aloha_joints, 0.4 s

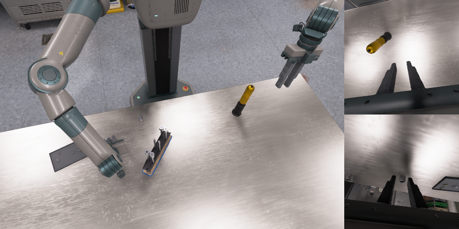R joints 81 36 -123 69 -66 93 18, 489 -378 21, -70 -11 -71, 16 -99 0, 34. L joints 94 74 -90 124 -93 78 -129, 524 372 262, 22 -13 -97, 1 99 -13, 30. Torso joints 737. Camera 922 -217 922, -48 15 -87, 25 97 3
[1.637, 1.286, -1.579, 2.160, -1.616, 1.361, -2.260, 0.23, 1.406, 0.624, -2.151, 1.206, -1.156, 1.626, 0.317, 0.27, 0.737]

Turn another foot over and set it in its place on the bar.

[1.636, 1.285, -1.579, 2.158, -1.615, 1.360, -2.261, 0.23, 1.398, 0.616, -2.152, 1.192, -1.159, 1.625, 0.317, 0.00, 0.737]
